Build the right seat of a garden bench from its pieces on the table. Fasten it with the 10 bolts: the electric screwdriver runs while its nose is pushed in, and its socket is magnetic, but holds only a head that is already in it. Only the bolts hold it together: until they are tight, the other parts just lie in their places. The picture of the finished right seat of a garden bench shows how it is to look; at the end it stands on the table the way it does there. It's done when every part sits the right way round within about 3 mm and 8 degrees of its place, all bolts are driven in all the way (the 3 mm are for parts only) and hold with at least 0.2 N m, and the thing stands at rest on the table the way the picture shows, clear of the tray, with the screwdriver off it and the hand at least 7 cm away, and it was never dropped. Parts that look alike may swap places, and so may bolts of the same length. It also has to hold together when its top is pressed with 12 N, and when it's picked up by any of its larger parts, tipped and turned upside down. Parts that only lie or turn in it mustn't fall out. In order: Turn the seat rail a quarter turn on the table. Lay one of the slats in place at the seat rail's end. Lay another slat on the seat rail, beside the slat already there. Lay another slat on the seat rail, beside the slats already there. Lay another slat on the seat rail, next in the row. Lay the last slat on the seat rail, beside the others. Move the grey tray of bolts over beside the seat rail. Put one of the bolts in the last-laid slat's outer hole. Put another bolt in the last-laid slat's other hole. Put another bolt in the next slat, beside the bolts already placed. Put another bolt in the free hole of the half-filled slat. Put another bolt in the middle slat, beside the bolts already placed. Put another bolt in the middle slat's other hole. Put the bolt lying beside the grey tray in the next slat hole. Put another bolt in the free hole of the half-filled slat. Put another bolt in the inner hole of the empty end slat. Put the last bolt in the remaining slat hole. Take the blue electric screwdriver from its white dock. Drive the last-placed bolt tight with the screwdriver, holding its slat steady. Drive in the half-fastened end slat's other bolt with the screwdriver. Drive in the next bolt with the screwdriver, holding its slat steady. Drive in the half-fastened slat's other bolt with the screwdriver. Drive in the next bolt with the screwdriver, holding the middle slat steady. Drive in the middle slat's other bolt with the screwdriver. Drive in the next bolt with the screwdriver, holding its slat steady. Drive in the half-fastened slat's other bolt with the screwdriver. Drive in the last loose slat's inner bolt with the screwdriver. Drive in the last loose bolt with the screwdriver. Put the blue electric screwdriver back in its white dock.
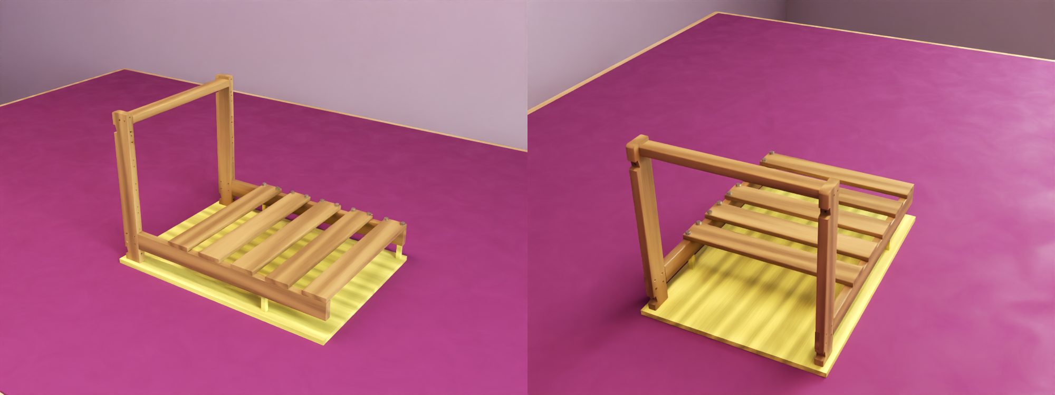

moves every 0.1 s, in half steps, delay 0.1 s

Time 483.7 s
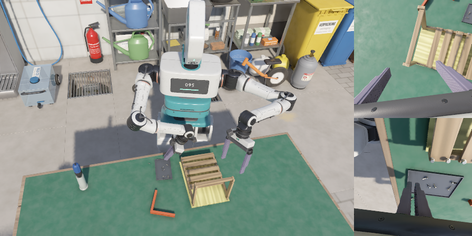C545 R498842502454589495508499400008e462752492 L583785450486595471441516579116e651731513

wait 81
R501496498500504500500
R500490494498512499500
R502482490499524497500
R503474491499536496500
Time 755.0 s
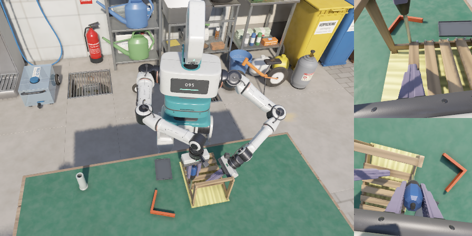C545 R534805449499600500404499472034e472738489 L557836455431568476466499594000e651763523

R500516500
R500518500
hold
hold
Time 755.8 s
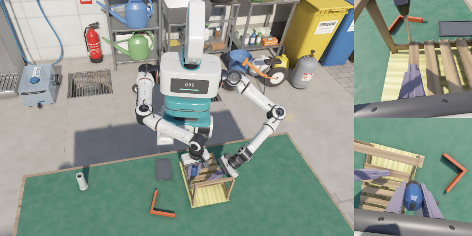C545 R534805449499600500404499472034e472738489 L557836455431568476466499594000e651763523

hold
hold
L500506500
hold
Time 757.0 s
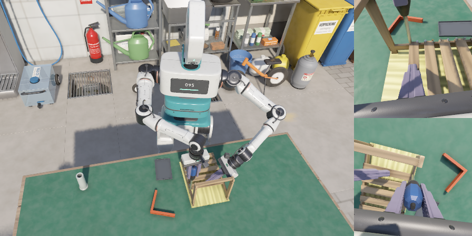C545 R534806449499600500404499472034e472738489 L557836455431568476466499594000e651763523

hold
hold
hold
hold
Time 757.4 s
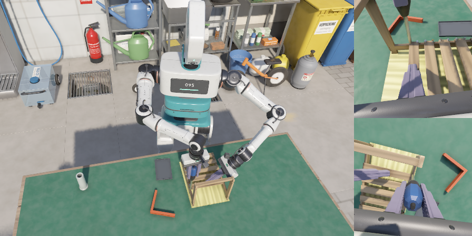C545 R534806449499600500404499472034e472738489 L557836455431568476466499594000e651763523

hold
hold
hold
hold
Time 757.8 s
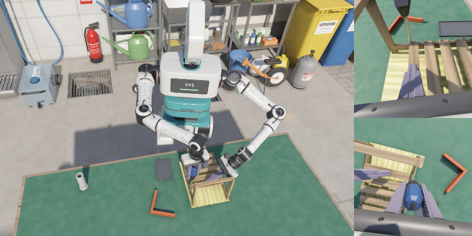C545 R534806449499600500404499472034e472738489 L557836455431568476466499594000e651763523

hold
hold
hold
hold
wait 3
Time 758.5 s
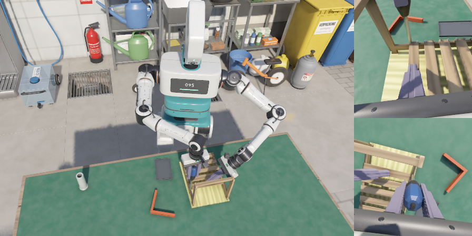C545 R534806449499600500404499472034e472738489 L557836455431568476466499594000e651763523

hold
hold
hold
hold
hold
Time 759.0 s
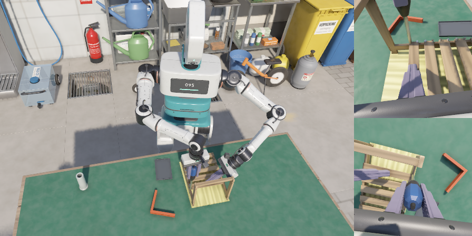C545 R534806449499600500404499472034e472738489 L557836455431568476466499594000e651763523

hold
hold
hold
R500510500
R500500500
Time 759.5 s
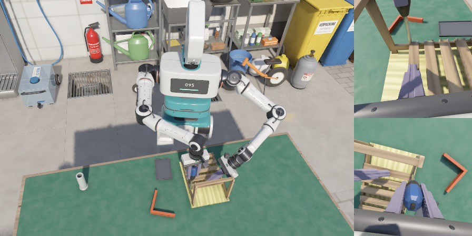C545 R534806449499600500404499472034e472738489 L557836455431568476466499594000e651763523

R500486500
R500478500
R501468498
R500474500
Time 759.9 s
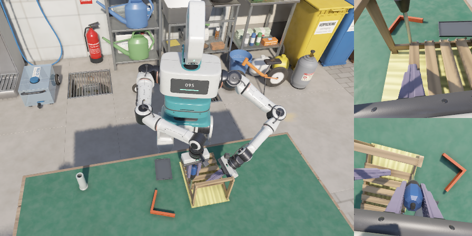C545 R534802449499600500404500472034e472737489 L557836455431568476466499594000e651763523

R499486502
R498492506
R498492512
R498494518
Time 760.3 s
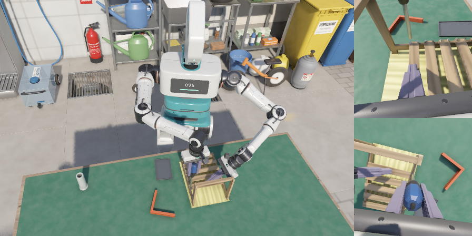C545 R533799450500600500404500472034e471735489 L557836455431568476466499594000e651763523

R495498519
R496502518
R496504516
hold
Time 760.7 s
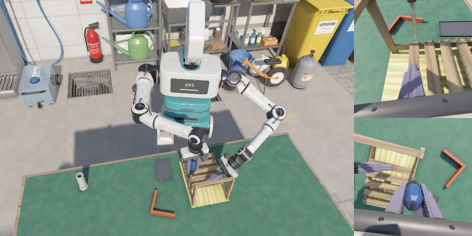C545 R533799454500600500404500472034e468735489 L557836455431568476466499594000e651763523

R499500502
hold
hold
hold
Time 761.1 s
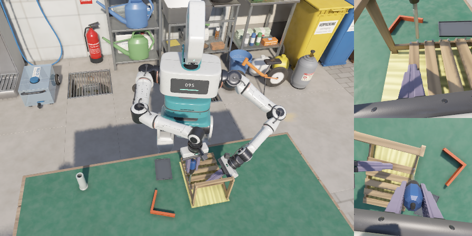C545 R532800454499600500404500472034e467736489 L557836455431568476466499594000e651763523

hold
hold
hold
hold
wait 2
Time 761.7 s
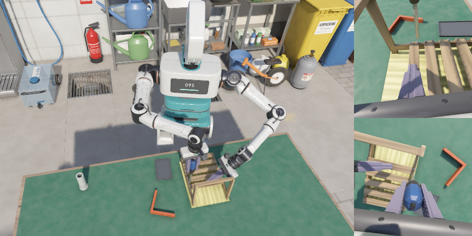C545 R532800454499600500404500472034e467736489 L557836455431568476466499594000e651763523

hold
hold
hold
hold
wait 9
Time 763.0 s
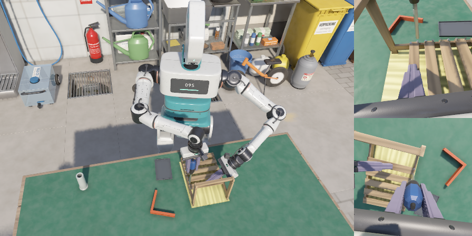C545 R532800454500600500404500472034e467736489 L557836455431568476466499594000e651763523

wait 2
R500500500
R501504498
R501508498500502500500
R500512500
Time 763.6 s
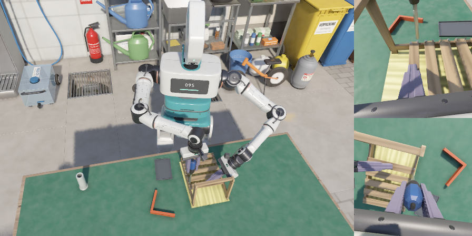C545 R532800454500600500404500472034e467736489 L557836455431568476466499594000e651763523

R500510500
R498508499
R498506499
R500506500
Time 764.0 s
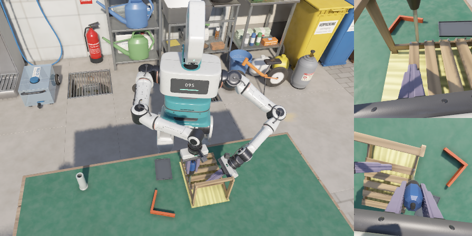C545 R532803454499600500404500473034e467737489 L557836455431568476466499594000e651763523

R500510500
R500512500
R500514500
R500516500
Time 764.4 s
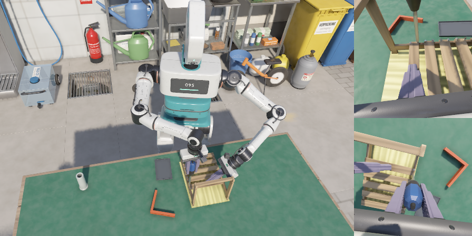C545 R532803454500600500404500473034e467738489 L557836455431568476466499594000e651763523

R500514500
hold
R500514500
hold
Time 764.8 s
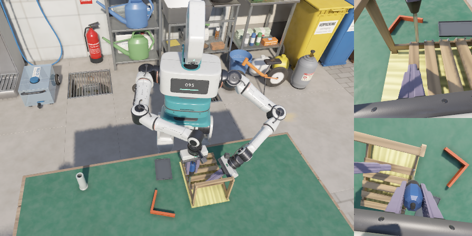C545 R532804454499600500404500473034e467738489 L557836455431568476466499594000e651763523

hold
R499514502
R499516502
R500516500
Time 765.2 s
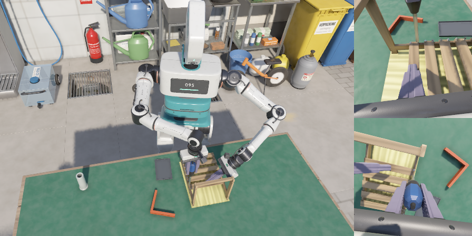C545 R532805454499600500404499473034e467738489 L557836455431568476466499594000e651763523

hold
hold
hold
hold
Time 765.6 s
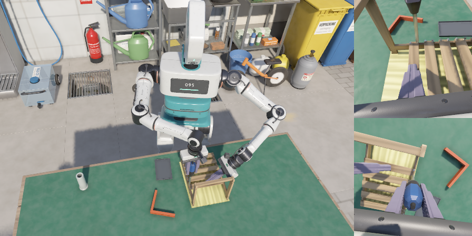C545 R532805454499600500404499473034e467738489 L557836455431568476466499594000e651763523

R500516500
R500518500
hold
hold
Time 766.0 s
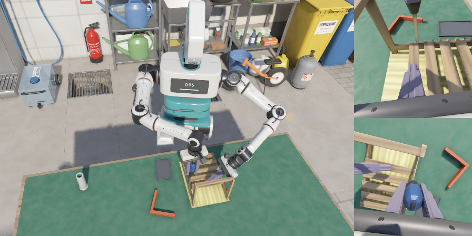C545 R532805454499600500404499473034e467738489 L557836455431568476466499594000e651763523

hold
hold
hold
hold
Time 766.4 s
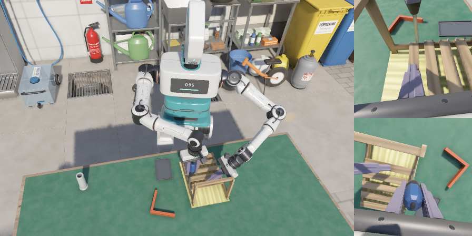C545 R532805454499600500404499473034e467738489 L557836455431568476466499594000e651763523

hold
hold
hold
hold
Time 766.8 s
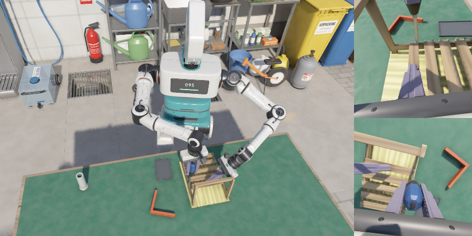C545 R532805454499600500404499473034e467738489 L557836455431568476466499594000e651763523

hold
hold
hold
hold
